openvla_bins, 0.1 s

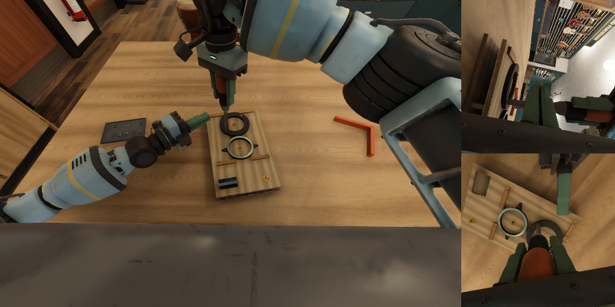R -18 -152 432, 2 59 80, -75 -52 40, 37. L -81 -114 511, 79 -52 32, 0 -51 -86, 2. Base. Camera 473, 0 -51 -86

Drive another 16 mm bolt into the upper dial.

127 127 128 127 129 127 63 128 128 128 128 128 128 0 128 128 128
